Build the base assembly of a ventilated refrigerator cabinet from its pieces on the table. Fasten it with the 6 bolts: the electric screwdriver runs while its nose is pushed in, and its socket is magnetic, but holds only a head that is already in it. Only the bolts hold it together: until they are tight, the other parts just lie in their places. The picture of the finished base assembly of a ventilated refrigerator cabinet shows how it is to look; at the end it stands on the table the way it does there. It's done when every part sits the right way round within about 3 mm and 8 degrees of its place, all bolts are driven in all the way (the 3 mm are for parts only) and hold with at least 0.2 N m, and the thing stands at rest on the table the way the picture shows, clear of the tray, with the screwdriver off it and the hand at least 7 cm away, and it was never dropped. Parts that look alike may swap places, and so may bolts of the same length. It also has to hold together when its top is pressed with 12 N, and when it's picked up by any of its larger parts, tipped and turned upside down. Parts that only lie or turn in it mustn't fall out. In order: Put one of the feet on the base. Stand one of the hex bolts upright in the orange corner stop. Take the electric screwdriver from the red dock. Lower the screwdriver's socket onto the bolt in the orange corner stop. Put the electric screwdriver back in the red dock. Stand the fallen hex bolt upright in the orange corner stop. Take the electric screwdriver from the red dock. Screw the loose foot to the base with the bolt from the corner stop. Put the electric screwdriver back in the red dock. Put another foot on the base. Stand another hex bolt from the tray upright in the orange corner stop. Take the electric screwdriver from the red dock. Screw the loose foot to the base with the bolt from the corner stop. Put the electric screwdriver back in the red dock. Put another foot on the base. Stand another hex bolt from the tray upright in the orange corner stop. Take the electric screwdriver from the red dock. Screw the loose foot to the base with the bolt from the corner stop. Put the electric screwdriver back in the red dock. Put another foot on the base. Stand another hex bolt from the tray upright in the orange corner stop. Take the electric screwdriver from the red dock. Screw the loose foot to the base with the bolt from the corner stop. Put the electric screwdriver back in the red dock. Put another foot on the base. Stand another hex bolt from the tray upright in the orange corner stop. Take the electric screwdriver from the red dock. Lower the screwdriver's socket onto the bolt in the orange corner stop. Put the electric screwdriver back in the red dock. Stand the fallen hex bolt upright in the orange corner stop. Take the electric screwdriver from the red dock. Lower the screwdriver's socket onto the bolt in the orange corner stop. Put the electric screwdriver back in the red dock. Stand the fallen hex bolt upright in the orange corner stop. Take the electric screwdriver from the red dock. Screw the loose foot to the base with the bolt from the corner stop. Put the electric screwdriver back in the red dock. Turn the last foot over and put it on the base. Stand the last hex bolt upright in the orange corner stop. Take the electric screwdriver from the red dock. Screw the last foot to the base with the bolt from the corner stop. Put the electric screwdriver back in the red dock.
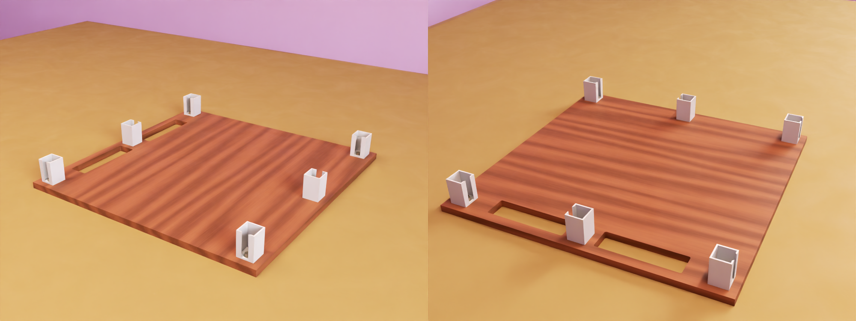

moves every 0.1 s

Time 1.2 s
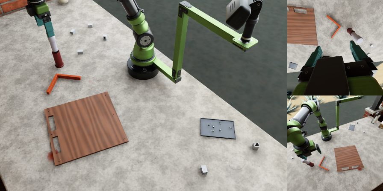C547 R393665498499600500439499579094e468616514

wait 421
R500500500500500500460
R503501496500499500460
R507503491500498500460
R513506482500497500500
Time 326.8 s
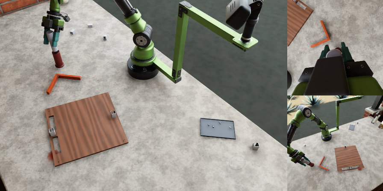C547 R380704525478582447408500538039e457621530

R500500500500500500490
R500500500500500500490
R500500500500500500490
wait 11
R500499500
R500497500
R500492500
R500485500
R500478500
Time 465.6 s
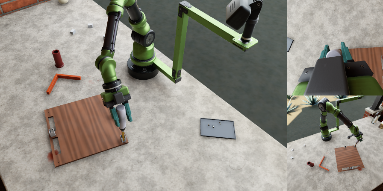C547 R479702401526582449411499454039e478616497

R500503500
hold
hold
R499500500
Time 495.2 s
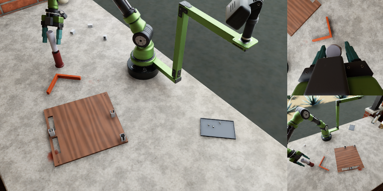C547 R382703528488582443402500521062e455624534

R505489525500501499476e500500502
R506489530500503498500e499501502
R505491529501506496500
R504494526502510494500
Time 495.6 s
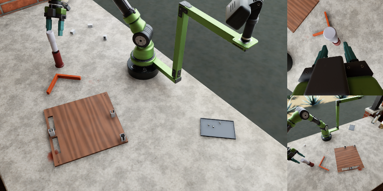C547 R384698540487583445404504528046e455624535

R503498522502515491500
R502501519503520489500
R500503517503522488500
R500503517503523488500
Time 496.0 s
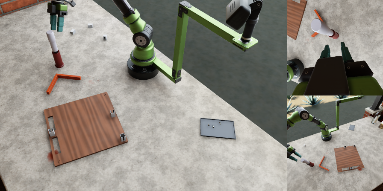C547 R385699549486587453419517556038e454624535

R501504517503523488500
R501504517503523489500
R501504517503523489500
R501504517503524489500
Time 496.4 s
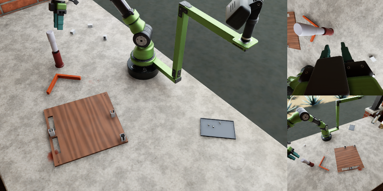C547 R385700556486591462447526581038e453625533

R502504517504524490500
R502504517504524490500
R503505517503524490500
R503505517503524491500
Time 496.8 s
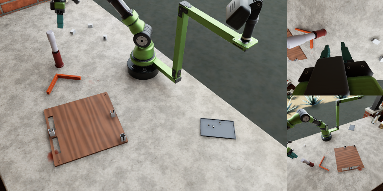C547 R386702564487595471484526595038e451626532

R503505517503524492500
R503505517503524492500
R504505517503525492500
R504505517503525492500
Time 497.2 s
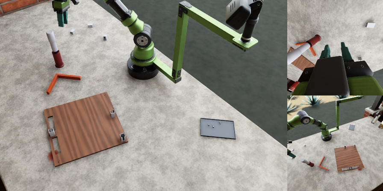C547 R388705571490597480523522595038e448628530

R503505517504524492500
R504506517504524492500
R504506516504525493500
R504506517504525494500
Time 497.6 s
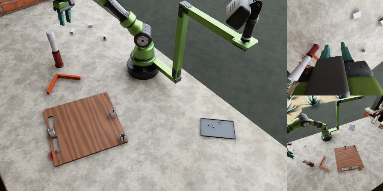C547 R390707579495599489558512580038e444632529

R505507517504525494500
R506507517504525494500
R506506516505525494500
R506506516505525494500
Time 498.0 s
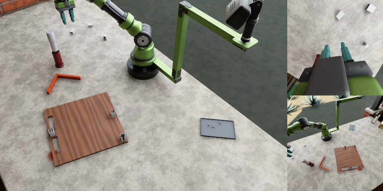C547 R392710586501600496585501553038e439636529

R506507516505525494500e486516499
R506507517505525494500
R507508516505525495500
R507508517505525495500
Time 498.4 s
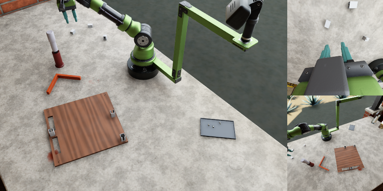C547 R395713593509600501598491517038e434643529

R507507517505525495500
R507507517506524495500
R508507516506524495500
R508507516506525495500
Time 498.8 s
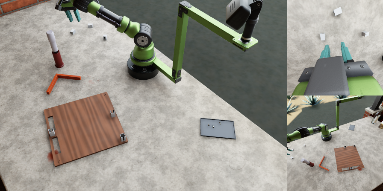C547 R398716601518598504596483479038e430650532

R508507516507525495500
R508508515507524496500
R509508516507524496500e492521509
R509508515507525495500
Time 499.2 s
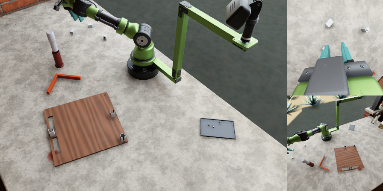C547 R402720607527596506580481443038e426659536

R509508515507525495500
R510507515508524495500
R510508515508524495500
R510508515508524495500
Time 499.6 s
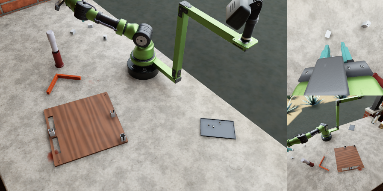C547 R406723614536593505552485416038e425667543

R510508516509524494500
R510508515509523494500
R511509514509522495500
R510510512508520495500
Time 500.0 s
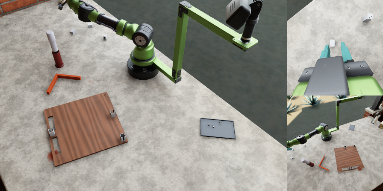C547 R411727620545589503519494402038e426675552

R508512510507516496500
R505514507505511497500
R503512504503507498500
R501509502
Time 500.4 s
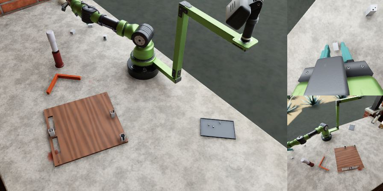C547 R413732623550587502503500400038e428681557

R500506501
hold
hold
R500500500
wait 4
